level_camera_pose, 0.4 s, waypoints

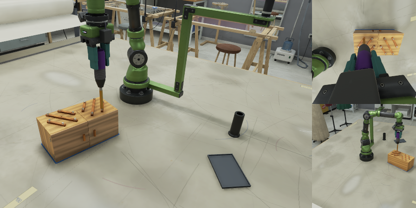R -165 287 729, 1 100 -2, -59 -1 -80, 37. Camera 1348, 3 51 86, 100 -6 0
R459572432501600498441499420037

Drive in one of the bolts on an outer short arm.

R459573432501600499439500420027
